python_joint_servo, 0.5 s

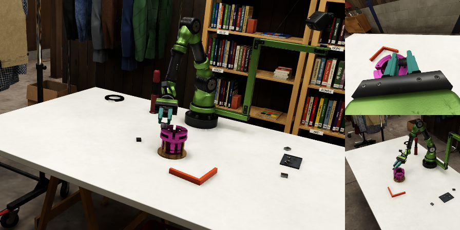R joints 25 23 7 142 113 72 -10, 433 5 140, 87 40 -28, 41 -91 0, 25. Camera 1676 620 633, -86 -40 -32, -45 89 9
arm.servo_j([0.432, 0.398, 0.114, 2.471, 1.964, 1.251, -0.169])
arm.gripper.move(0.025)

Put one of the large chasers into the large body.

arm.servo_j([0.429, 0.416, 0.114, 2.468, 1.968, 1.262, -0.187])
arm.gripper.move(0.001)
